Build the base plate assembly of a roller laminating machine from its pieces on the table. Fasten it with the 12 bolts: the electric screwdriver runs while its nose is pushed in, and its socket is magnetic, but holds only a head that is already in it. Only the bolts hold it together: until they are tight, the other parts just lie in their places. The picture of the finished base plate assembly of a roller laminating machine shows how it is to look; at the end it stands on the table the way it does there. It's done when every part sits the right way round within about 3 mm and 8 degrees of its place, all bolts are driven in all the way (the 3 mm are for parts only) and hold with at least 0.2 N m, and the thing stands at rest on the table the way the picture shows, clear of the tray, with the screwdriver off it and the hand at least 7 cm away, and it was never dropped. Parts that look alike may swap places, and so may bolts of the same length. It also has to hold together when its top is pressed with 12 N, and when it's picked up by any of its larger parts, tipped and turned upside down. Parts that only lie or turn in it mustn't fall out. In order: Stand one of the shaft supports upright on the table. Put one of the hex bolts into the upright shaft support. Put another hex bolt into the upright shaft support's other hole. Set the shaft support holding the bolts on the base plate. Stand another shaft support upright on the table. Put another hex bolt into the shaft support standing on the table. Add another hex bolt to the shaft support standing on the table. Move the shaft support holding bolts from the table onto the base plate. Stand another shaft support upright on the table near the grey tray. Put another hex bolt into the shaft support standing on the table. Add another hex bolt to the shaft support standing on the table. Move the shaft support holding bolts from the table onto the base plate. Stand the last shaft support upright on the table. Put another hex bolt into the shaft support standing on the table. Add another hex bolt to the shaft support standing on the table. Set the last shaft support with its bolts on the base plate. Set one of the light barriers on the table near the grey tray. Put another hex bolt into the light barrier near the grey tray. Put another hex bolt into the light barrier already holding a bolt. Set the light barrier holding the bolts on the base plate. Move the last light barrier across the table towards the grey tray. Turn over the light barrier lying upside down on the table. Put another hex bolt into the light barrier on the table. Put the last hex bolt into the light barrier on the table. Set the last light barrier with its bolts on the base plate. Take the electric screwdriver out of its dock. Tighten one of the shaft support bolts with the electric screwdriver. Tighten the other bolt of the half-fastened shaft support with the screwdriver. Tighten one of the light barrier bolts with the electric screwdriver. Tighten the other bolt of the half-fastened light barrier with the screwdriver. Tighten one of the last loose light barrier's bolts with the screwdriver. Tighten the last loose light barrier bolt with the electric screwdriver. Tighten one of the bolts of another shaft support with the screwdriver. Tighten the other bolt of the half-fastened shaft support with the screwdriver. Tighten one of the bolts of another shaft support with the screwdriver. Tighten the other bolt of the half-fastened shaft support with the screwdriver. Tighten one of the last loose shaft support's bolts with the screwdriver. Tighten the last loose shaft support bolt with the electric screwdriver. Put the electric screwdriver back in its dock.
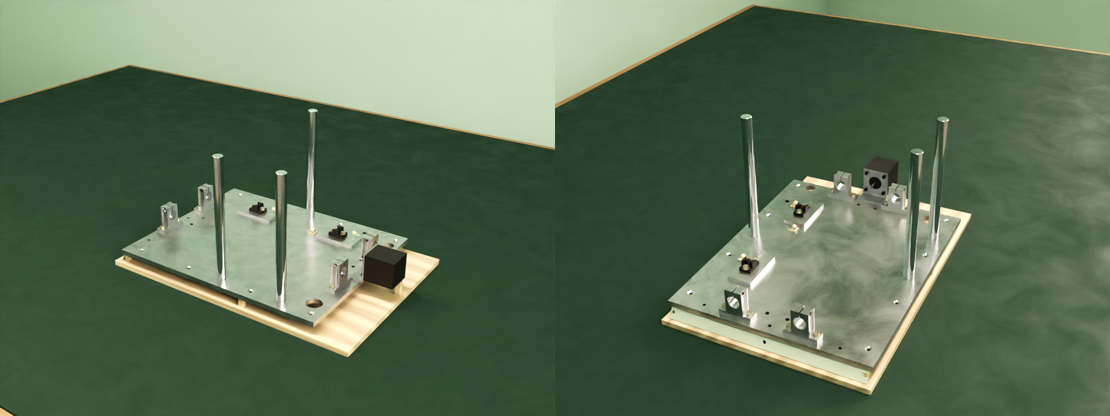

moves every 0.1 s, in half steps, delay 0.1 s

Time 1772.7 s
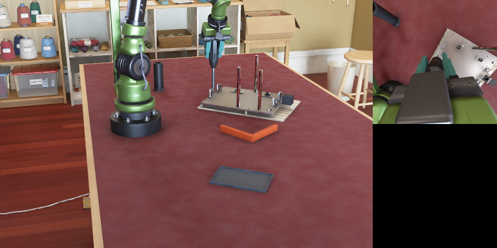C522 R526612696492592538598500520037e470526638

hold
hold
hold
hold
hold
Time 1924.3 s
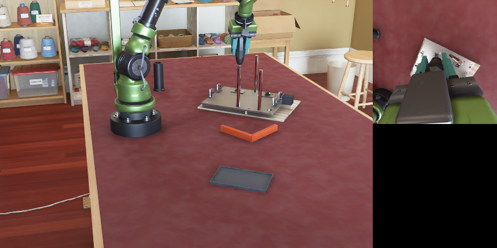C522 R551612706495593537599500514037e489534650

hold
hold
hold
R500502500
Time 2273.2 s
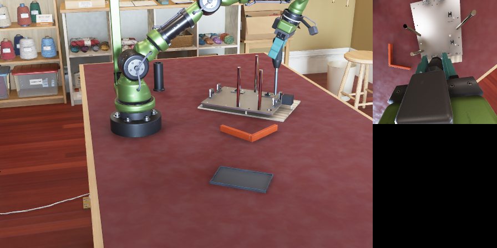C522 R577606667466593516544500590037e520558648

R505514497
R503518497
R500520497
R500514497
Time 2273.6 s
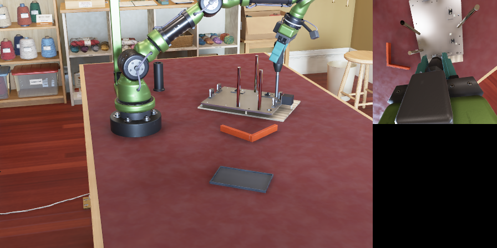C522 R578611666466592517544500590037e520559649

R500508497
hold
R500502500
R500502500
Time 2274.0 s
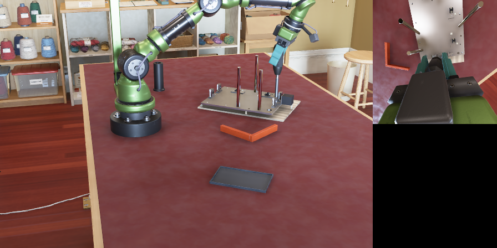C522 R578612666466592517544500590037e520558649

hold
R500500500
R498500499
hold
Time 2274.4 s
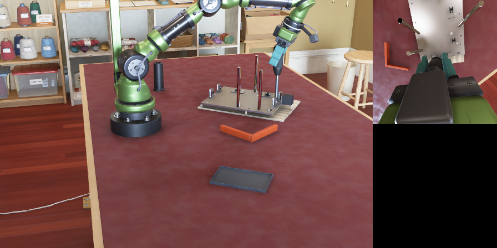C522 R577612666466593517544500590037e520558650

hold
R502498501
hold
hold
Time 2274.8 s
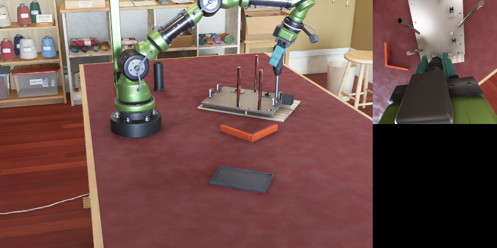C522 R578612666466592516544500590037e520559650

R499500502
hold
hold
R499500502
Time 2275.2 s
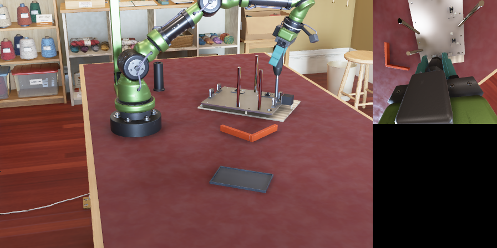C522 R577612666466593516544500590037e520558650

hold
R497500503
hold
hold
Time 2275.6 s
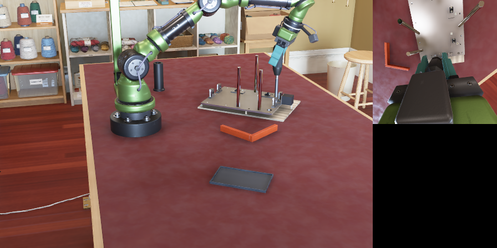C522 R577612666466593516544501590037e519558650

hold
R500502500
hold
hold
R500504500
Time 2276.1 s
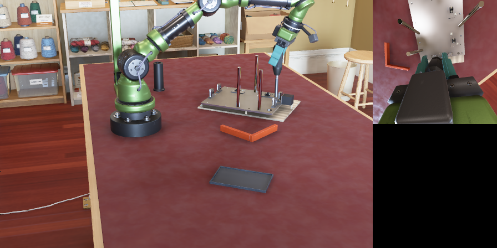C522 R577612666466593516544500590037e519558650

hold
hold
hold
hold
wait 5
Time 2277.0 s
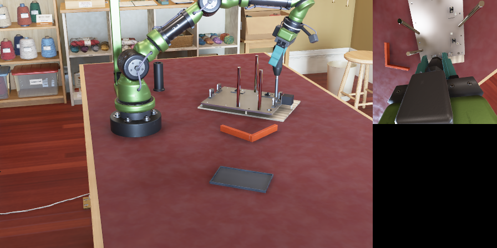C522 R577612666466593516544500590037e519558650

hold
hold
hold
hold
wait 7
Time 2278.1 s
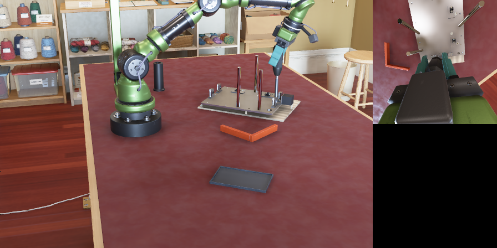C522 R577612666466593516544500590037e519558650

hold
R500500500
R500498500
R502498501500510500500
R503498503500524500500
R503498503500534500500
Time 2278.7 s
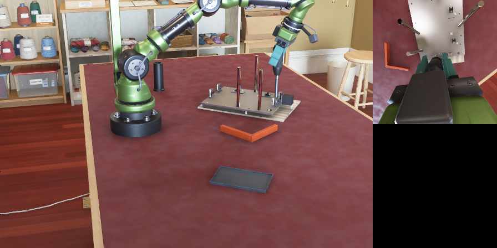C522 R578612666467593519551500586037e519557650

R502498501500538500500
R502498501500538500500
R504496501500538500500
R503496500500528500500
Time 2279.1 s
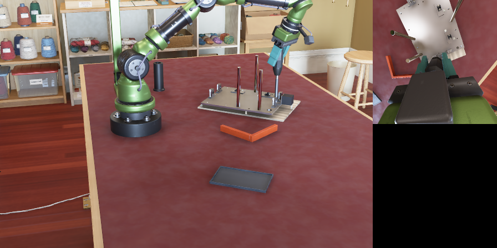C522 R578612667474593528573500569037e516553650

hold
hold
R498500499499500502500
R500502500
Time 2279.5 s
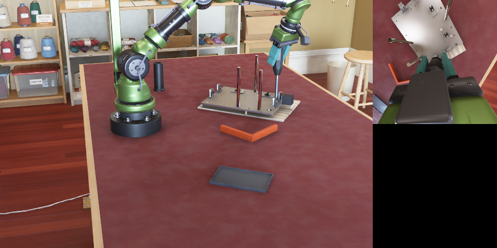C522 R578612667476593529576500565037e515552650

R501500498
R501500498
R501500498
R502500501
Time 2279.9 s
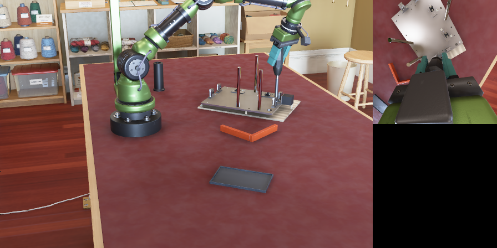C522 R578612667475592529577500564037e515553650

hold
R497498503
hold
R497498503
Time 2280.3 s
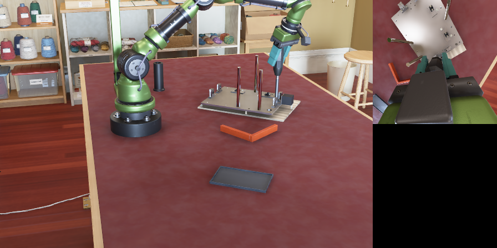C522 R578612667475593528576501564037e515553650

hold
hold
hold
R500500503
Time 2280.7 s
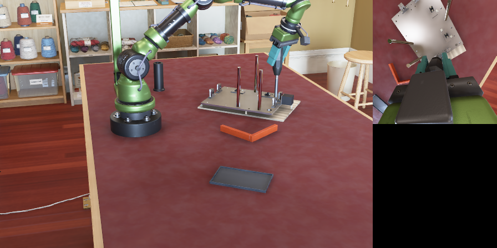C522 R578612668475593529576501564037e515553650

hold
hold
hold
R500500497
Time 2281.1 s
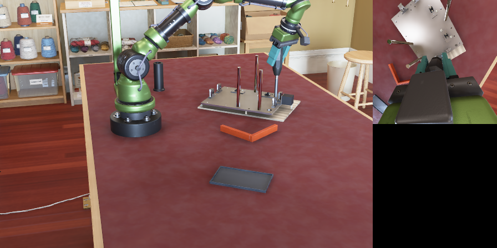C522 R578612668475593529576501564037e515553651

R501500496
hold
hold
hold
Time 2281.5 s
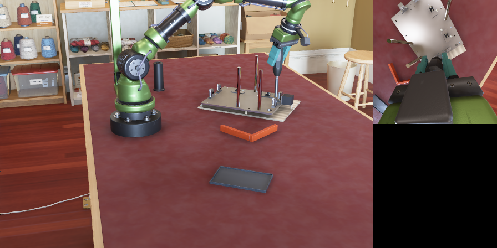C522 R578613668475592529576501564037e515553650

hold
hold
hold
hold
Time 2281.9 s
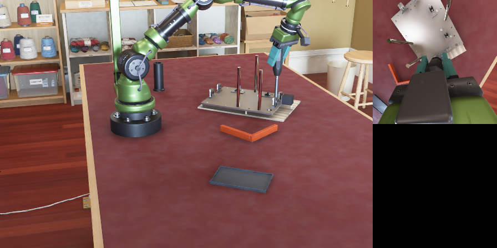C522 R578613668475592529576501564037e515553650

hold
hold
hold
hold
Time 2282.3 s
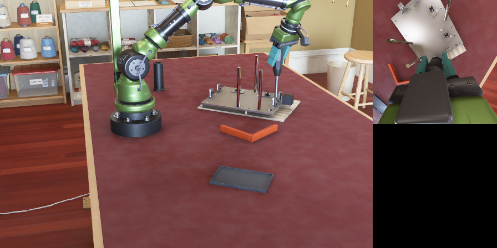C522 R578613668475592529576501564037e515553650

hold
hold
hold
hold
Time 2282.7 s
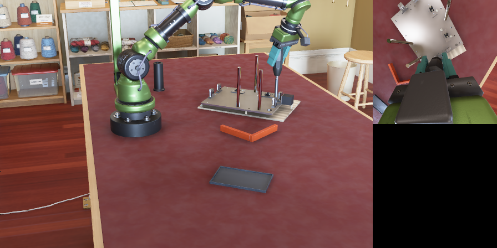C522 R578613668475592529576501564037e515553650

hold
hold
hold
hold
hold
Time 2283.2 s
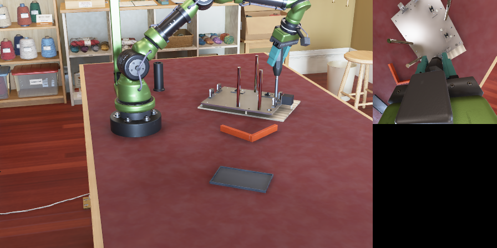C522 R578613668475592529576501564037e515553650

hold
hold
hold
hold
R500500500
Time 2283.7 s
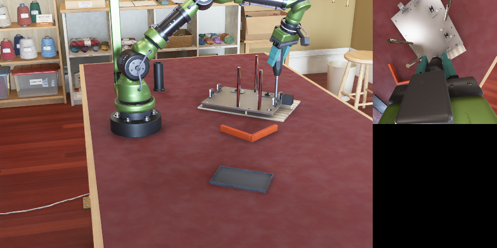C522 R578613668475592529576501564037e515553650

hold
hold
hold
hold
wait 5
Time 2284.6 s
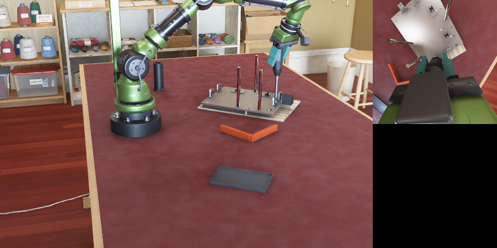C522 R578613668475593529576501564037e515553650

hold
hold
hold
hold
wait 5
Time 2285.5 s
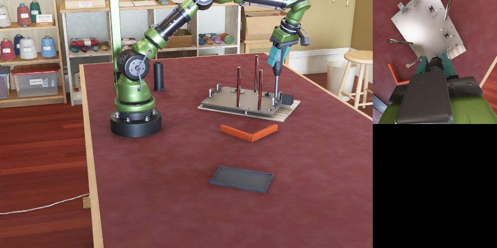C522 R578613668475593529576501564037e515553650

hold
hold
hold
hold
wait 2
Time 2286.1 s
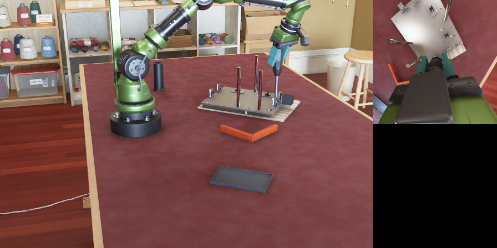C522 R578613668475593529576501564037e515553650

hold
hold
hold
hold
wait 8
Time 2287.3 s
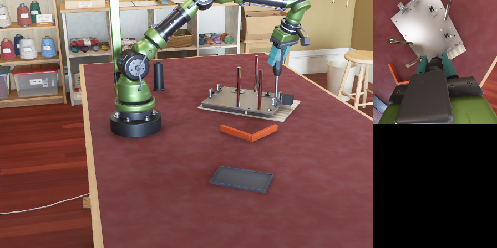C522 R578613668475593529576501564037e515553650

hold
hold
hold
hold
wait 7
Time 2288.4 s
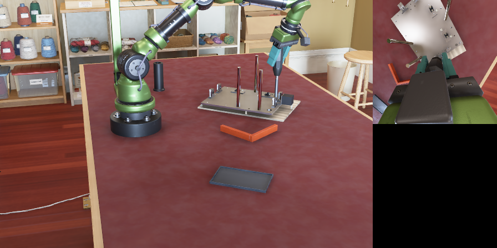C522 R578613668475593529576501564037e515553650

hold
hold
hold
hold
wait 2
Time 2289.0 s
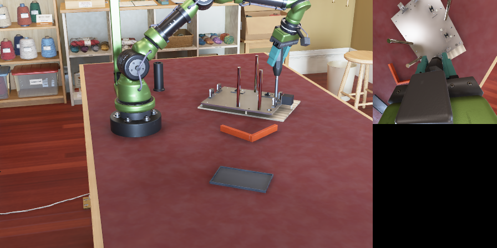C522 R578613668475593529576501564037e515553650

hold
hold
hold
hold
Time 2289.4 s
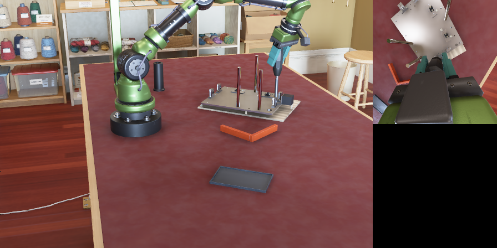C522 R578613668475593529576501564037e515553650

hold
hold
hold
hold
hold
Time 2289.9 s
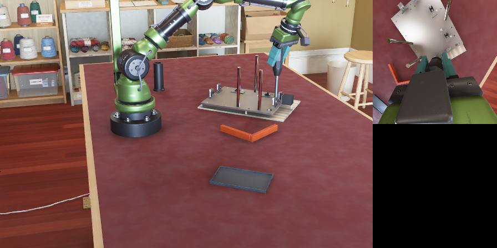C522 R578613668475593529576501564037e515553650

hold
hold
hold
hold
hold
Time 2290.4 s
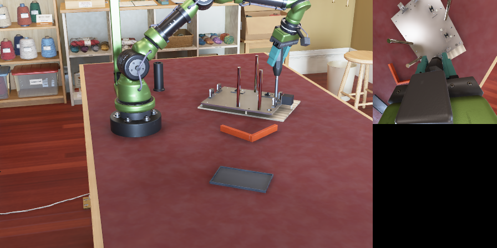C522 R578613668475593529576501564037e515553650

hold
hold
hold
hold
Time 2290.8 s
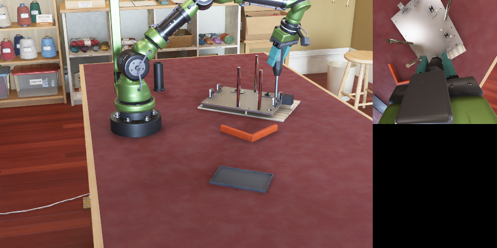C522 R578613668475593529576501564037e515553650

hold
hold
hold
hold
hold
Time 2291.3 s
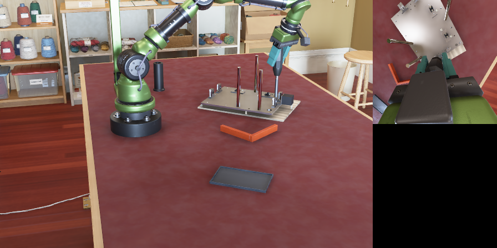C522 R578613668475593529576501564037e515553650

hold
hold
hold
hold
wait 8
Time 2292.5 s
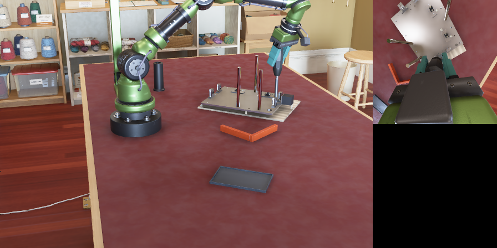C522 R578613668475593529576501564037e515553650

hold
hold
hold
hold
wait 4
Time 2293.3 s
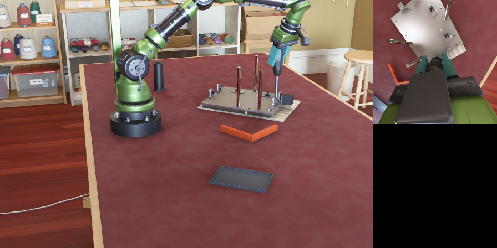C522 R578613668475593529576501564037e515553650

hold
hold
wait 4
R498504499
R498506499
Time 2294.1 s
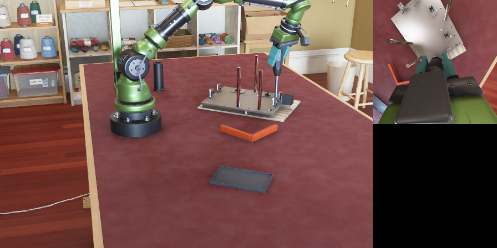C522 R578613668475593529577500564037e515553650

R500508500
hold
R500508500
hold
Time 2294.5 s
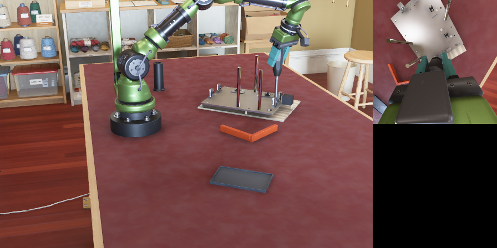C522 R578613668475593529576500564037e515553651

hold
hold
hold
R500508500
